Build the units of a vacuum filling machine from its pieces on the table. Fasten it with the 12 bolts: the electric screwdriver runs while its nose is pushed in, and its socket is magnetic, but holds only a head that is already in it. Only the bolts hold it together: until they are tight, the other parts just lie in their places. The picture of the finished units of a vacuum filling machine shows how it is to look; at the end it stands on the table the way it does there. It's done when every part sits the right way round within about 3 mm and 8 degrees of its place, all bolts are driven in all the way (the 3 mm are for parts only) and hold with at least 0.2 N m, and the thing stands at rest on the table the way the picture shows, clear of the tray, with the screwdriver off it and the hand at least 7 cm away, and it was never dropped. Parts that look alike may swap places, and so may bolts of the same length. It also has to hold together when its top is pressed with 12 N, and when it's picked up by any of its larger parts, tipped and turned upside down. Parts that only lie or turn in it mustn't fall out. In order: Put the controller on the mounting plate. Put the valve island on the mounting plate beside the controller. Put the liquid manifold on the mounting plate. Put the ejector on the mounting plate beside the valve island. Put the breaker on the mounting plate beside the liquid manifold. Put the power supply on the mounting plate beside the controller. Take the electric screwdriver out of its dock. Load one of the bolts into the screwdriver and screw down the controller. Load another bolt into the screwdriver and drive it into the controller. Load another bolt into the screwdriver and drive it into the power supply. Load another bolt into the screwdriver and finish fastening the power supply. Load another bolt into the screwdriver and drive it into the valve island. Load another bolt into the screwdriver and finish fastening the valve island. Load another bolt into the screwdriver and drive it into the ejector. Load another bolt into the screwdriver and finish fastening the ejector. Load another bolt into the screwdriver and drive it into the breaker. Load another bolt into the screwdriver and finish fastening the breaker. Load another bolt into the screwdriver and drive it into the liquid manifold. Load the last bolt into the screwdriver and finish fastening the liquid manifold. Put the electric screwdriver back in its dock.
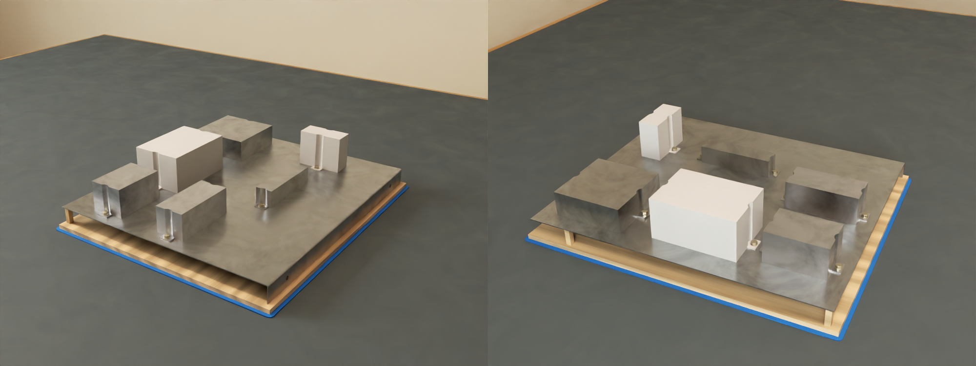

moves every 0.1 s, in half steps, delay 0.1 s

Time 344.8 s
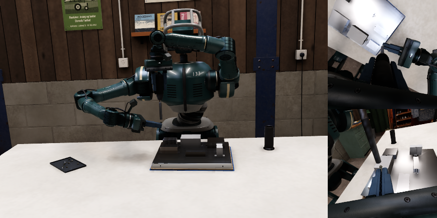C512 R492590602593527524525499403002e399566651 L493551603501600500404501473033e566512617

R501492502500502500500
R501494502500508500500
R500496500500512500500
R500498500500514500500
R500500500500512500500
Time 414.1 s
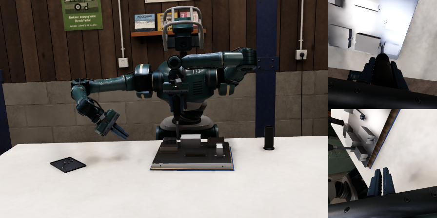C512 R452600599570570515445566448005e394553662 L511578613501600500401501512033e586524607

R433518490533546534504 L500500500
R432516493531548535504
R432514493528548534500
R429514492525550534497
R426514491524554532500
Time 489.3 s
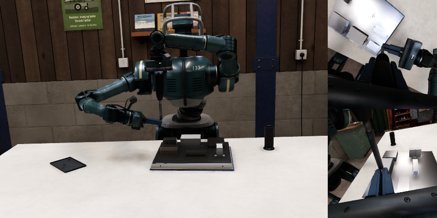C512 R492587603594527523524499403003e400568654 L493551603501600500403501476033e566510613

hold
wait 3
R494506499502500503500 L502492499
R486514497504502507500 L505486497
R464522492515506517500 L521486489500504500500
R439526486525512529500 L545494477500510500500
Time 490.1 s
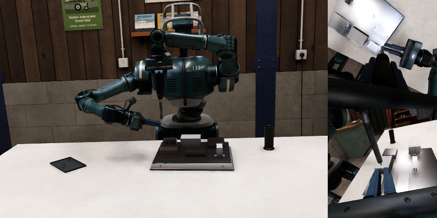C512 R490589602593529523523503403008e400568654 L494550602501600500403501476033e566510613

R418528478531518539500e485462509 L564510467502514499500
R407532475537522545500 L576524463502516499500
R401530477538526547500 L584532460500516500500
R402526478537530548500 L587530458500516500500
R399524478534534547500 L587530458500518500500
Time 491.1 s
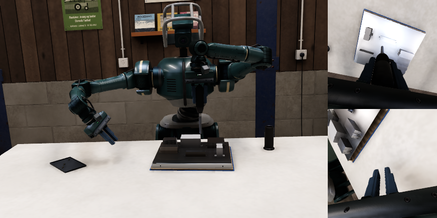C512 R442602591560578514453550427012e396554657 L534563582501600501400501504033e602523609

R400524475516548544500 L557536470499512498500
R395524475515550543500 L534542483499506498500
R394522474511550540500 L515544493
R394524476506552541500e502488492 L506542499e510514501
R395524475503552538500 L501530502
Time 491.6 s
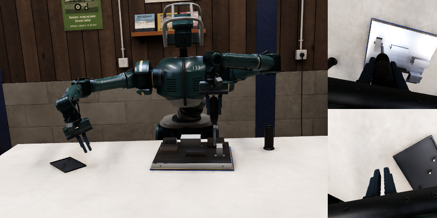C512 R412609584528596506409529471009e396552656 L547575575501600500401501512033e612530610

R395524475500552538505 L501516502500500500500
R416526479498542532500 L498504501
R441528485498530523500
R469524491497516514497 L500498500
R489518497499506506500
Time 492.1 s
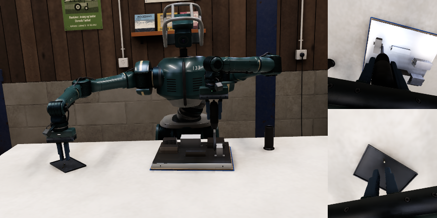C512 R391615579504600501400504506014e398551653 L547579576501600500401501512033e613531610

hold
R500504500
hold
R500500500
hold
hold
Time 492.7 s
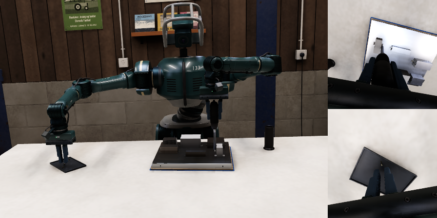C512 R390617579501600500400501509011e398552652 L547579576501600500401501512033e613531610

hold
hold
hold
hold
hold
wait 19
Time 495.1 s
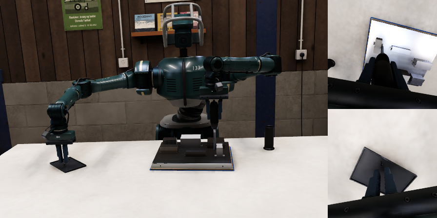C512 R390617579501600500400501509011e398552652 L547579576501600500401501512033e613531610

hold
hold
hold
hold
hold
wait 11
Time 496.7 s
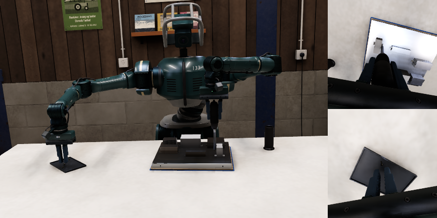C512 R390617579501600500400501509011e398552652 L547579576501600500401501512033e613531610

hold
hold
hold
hold
hold
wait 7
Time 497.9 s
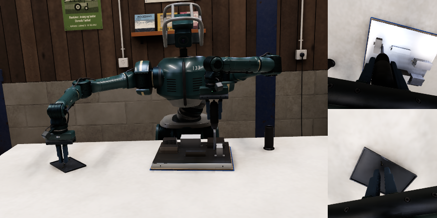C512 R390617579501600500400501509011e398552652 L547579576501600500401501512033e613531610

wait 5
R498500501500506500500
R492500503500514500500 L500500500
R483500503500528500500 L500504500
R473500502500546500500 L502508499
R469500500500558500500 L502510499
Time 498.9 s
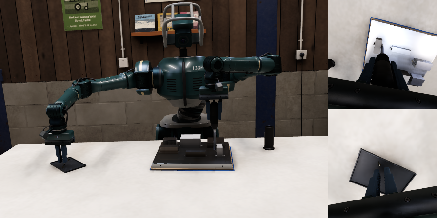C512 R388617579501600500402501520011e398552653 L547579576501600500401501512033e613532610

R468500498500564500500 L502510499
R468500501501566502500 L502510499
R468498501501566502500 L503508501
R468498501500566500500 L501506502
R468498501500566500500 L500506500
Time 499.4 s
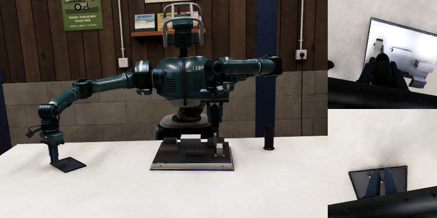C512 R380617580501600500429501571011e399553651 L548582575501600500401501512033e614533610

R467498504500566500500 L500506500
R468498501500566500500 L498506501
R472496496501566502500 L498506501
R478494488501566502500 L499506498
R488492484500564500500 L499506498
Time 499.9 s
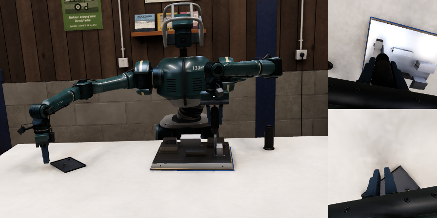C512 R372617579501600500483500599011e401553647 L548584575501600500401502512033e614534610

R500494481500566500500 L500508500
R512494481501566502500 L500510500
R520494487501566502500
R528496492500566500500e492488510 L500508500
R531498497500566500500
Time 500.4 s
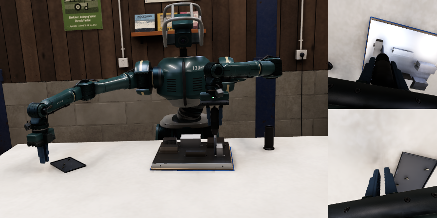C512 R373615575500600500542500591011e404553642 L547585575502600500401502512033e614534610

R535498495500566500500
R533498496500566500500
R533500496502566499500
R531500497502568499500
R531500497500566500500
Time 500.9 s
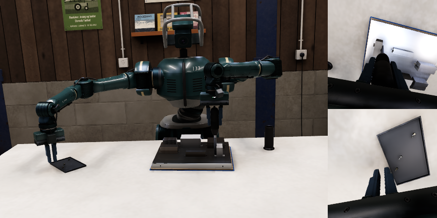C512 R381614573500600500587500550011e402551645 L547585575502600500401502512033e613535610

R532500494500564500500
R532504492501552497500e502488496
R530510491501530497500e508466486
R511508495500514500500e511446484
R500508500500510500500e515442482 Le501504502
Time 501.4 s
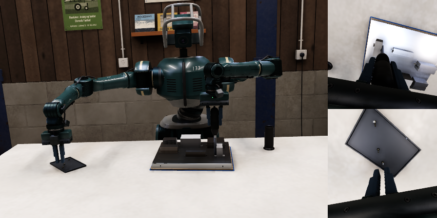C512 R389615572501600500600499503011e402548645 L547585575502600500401502512033e614534610

R503510501500508500500e521450480
R498506501500510500500e523456481 Le499514503
R494500501500508500500
R493506504501506502500
R498512504501502502500
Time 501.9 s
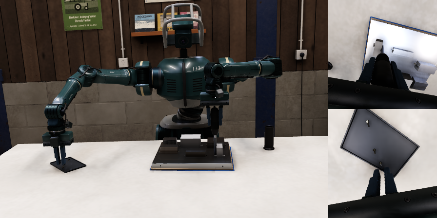C512 R389616572501600499600499495011e407536640 L548585575501600500401502512033e613534610

hold
hold
hold
hold
hold
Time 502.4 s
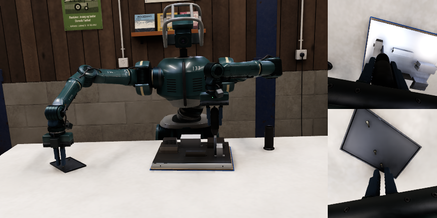C512 R389618572500600500600500494011e406536640 L547585575502600500401502512033e614534610

hold
hold
hold
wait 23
R500500500500494500500
R500498500500484500500 L500508500
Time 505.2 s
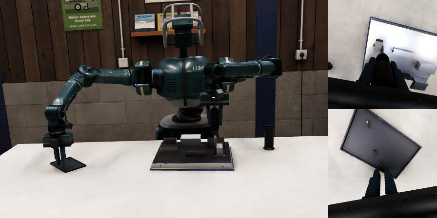C512 R389618572500600500600500495011e406536640 L547585575502600500401502512033e614534610

R501498502500470500500e488514512
R502498503500454500500e483526518 L502508499
R500500504500440500500e481530519 L502510499
R501498502500434500500
R499498503500434500500 L500510500
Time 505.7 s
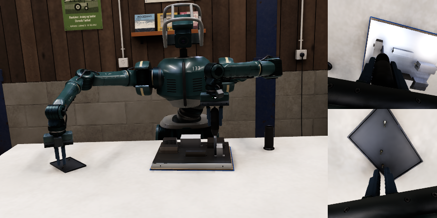C512 R390617573500600500594500533011e403541644 L548585575501600500401501512033e614535610

R500500504500434500500
R500498504500434500500
R500498504500434500500
R499496503500434500500
R499496503500434500500
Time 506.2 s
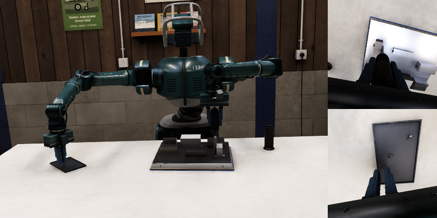C512 R390617574500600499563500578011e402542646 L548585575501600500401501512033e614534610

R500496504500434500500
R503496505500434500500
R500498504500434500500
R500498504500434500500
R502498503500432500500
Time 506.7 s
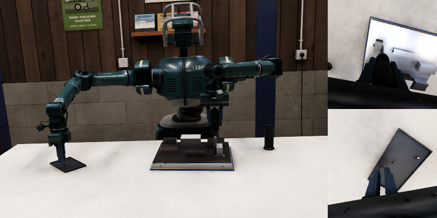C512 R390615576500600500501500600011e401542647 L548585575501600500401501512033e614534610

R501498502500434500500
R499498503500434500500
R498498504500434500500
R500498504500432500500
R501498506500432500500
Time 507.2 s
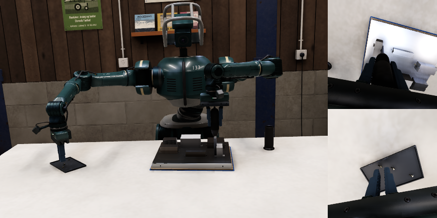C512 R390615577501600500443501582011e400543649 L548585575501600500401501511033e614534610

R502498503500434500500
R499498503500434500500
R500498504500434500500
R500498504500436500500
R501504502500446500500e499496503
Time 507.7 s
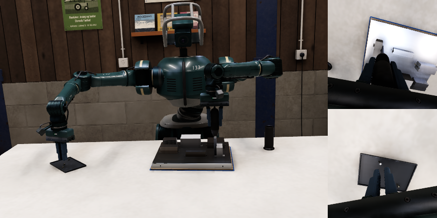C512 R390614579501600500408501539011e399543651 L548586575501600500401501512033e614534610

R503512501500460500500
R503516501500476500500
R500514500
R499508498500498500500
hold
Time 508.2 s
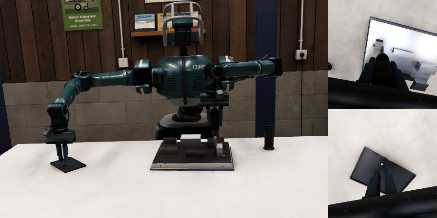C512 R390616579500600500400500508011e399544651 L548586575501600500401501512033e614534610

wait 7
L500504500
L499498498
L499488498
L499480498
L499468498
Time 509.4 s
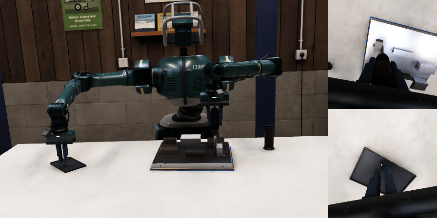C512 R390617579500600500400500508011e399544651 L547585575502600500401502512033e614533610

L498464501
L497466502
L497470502
L498480501
L500488500
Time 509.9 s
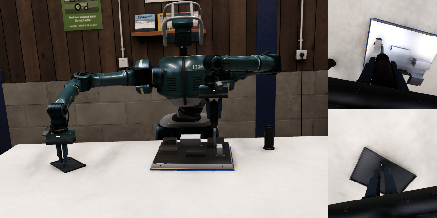C512 R390617579500600500400500508011e399544651 L547577575501600500401501512033e613530610

hold
hold
L500498500
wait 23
R500504500
R500508500500498500500
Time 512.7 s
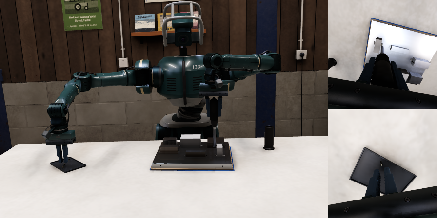C512 R390617579500600500400500508011e399544651 L547575575501600500401501512033e613529610

R499512498499496498500
R500516496499496498500
R500518496
R499516498
R498510501
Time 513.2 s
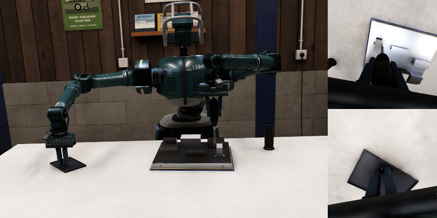C512 R390621578501600500400501506011e399545649 L547575575501600500401501512033e613529610

R500506500
R499504498
R499502498500498500489
hold
hold
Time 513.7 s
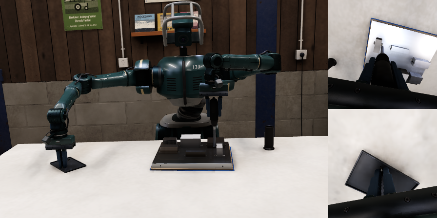C512 R389622578501600500400501506007e400546649 L547575575501600500401501512033e613529610

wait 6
R501500502500498500500
R501498502500492500500
R505498504500474500500
R506500506500456500500
R505502509500450500500
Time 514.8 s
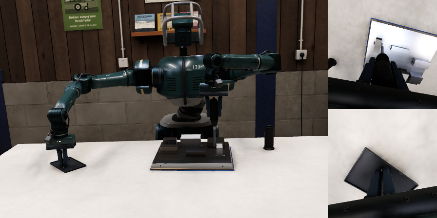C512 R390622579501600500400501492006e399546649 L547575575501600500401501512033e613529610

R503502508500454500500
R503500505500468500500
R501500502500484500514
R500500500500494500505
hold
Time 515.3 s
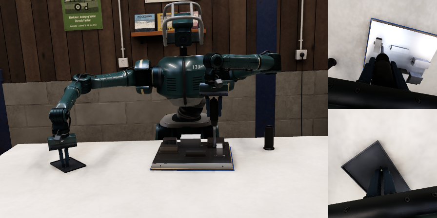C512 R390622580501600500407501463007e399546651 L547575575501600500401501512033e613529610

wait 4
R500498500
R503492501500502500503
R503486501500510500500
R500484500500522500497
R499488498500538500500
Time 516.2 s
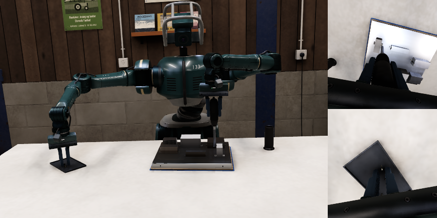C512 R391620580501600500405501468014e398546651 L547575575501600500401501512033e613529610

R500494496500554500500
R501498494500564500500
R502498496500568500500e503492493
R502498499500568500500
R502498499500568500500
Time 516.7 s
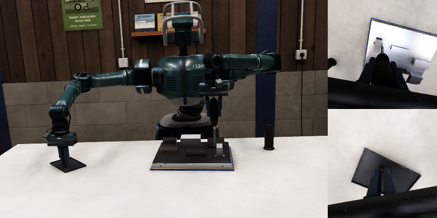C512 R391619579501600500402501520007e399545651 L547575575501600500401501512033e613529610

R502500499502568499500
R502498496500570500500
R502498496500570500500
R501498497500568500500
R502498496500568500500
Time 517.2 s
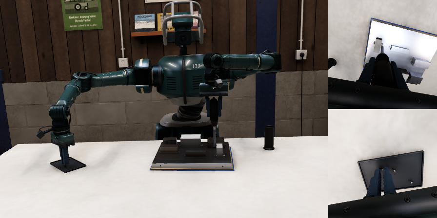C512 R392618578501600499433501574007e399544650 L547576575501600500401501512033e613529610

R502498496500570500500
R502498496502568499500e505492492
R501498497502568499500 Le501502502
R501500497500568500500e504494495
R501500497500568500500
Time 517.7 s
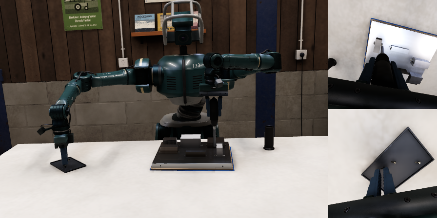C512 R393618577501600499484501599007e400544649 L547575575501600500401501512033e613528610

R501494494500568500500
R502500499500568500500
R501502497500570500500
R501500497500570500500
R501498497502568499500
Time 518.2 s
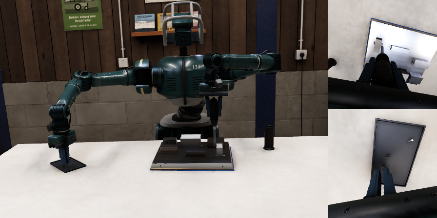C512 R393618576500600499551501586007e400543648 L547575575501600500401501512033e613529610

R501498497502568499500
R501500494500564500500
R502500496500558500500
R502498499500542500500
R502498499500524500500
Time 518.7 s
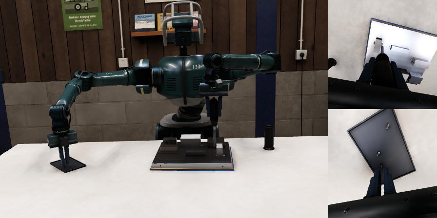C512 R393618574500600499588500548007e401543647 L547575575501600500401501512033e613529610

R500500500500510500500
R500500500500504500500
hold
hold
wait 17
R500504500
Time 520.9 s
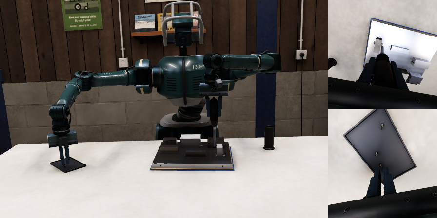C512 R393618574500600499593500537007e401542647 L547575575501600500401501512033e613529610

R500510500500502500500
R500516500
R497518499500502500500
R497514499500502500500
R499512498
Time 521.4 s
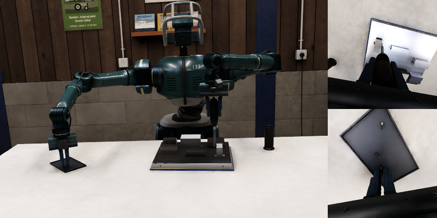C512 R393621574500600499593500536007e401544646 L547575575501600500401501512033e613529610

R499508498
R500504500
R500502500
hold
R500502500500500500493
hold
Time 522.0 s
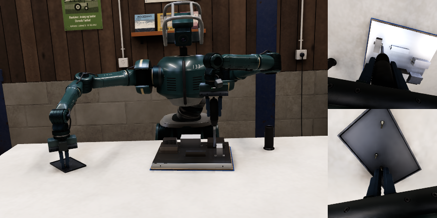C512 R393622574500600499594500535007e402545645 L547575575501600500401501512033e613529610

hold
hold
hold
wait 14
R503496501e502490499 L500492500
R503486501 L500482500
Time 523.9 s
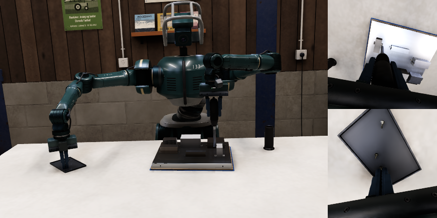C512 R393622574500600499594500535002e402545645 L547575575501600500401501512033e613529610

R507474500501492497500 L490468504
R514468503501480494500 L477460509500498500500
R528472507501464490500 L459458518500492500500
R538482512499448484500 L438462529500488500500
R546488514497438480500 L426466536500488500500
